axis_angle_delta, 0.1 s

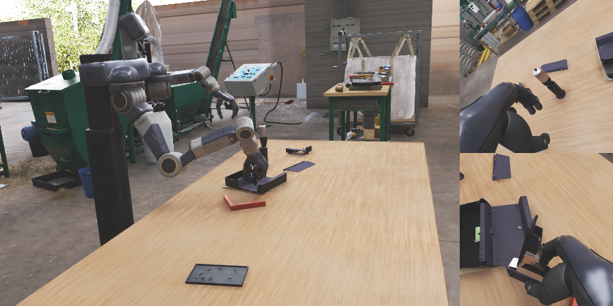R 520 -171 85, -45 24 -86, 86 40 -33, 22, tips 15 29 124, 24 66 125, 6 65 125, -10 43 56, -22 42 51. L 382 323 252, 0 0 -100, -100 1 0, 40, tips 15 -19 124, 24 -74 125, 7 -74 125, -10 -40 66, -21 -39 59. Base. Camera 656 -1811 580, -12 96 -23, 99 11 -6

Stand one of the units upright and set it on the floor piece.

right position: 0.0 2.8 0.3; rotation: 0.28 -0.41 0.87 12.1; gripper: 0.7; thumb: 0.1 1.6 -0.4; index: -0.1 -0.8 -0.3; middle: 0.0 -0.9 -0.3; ring: 0.0 0.0 0.0; little: 0.1 0.0 0.0
left position: 0.0 0.0 0.0; rotation: 0.39 0.90 -0.22 0.1; gripper: 4.0; thumb: 0.0 0.0 0.0; index: 0.0 0.1 0.0; ring: 0.0 0.0 -0.1; little: 0.0 0.0 0.0
base: 0.0 0.0 0.0
